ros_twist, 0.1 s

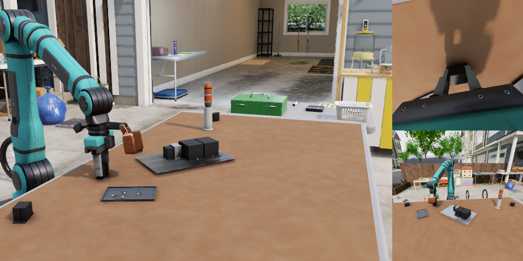R 500 -236 25, 3 1 -100, 0 100 1, 35. Camera 1116 -1372 475, -25 94 -25, 97 26 0

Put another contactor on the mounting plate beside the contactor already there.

twist: {linear: {x: 0.040, y: 0.062, z: 0.109}, angular: {x: 0.01, y: 0.01, z: 0.31}}
gripper: {position: 0.000}
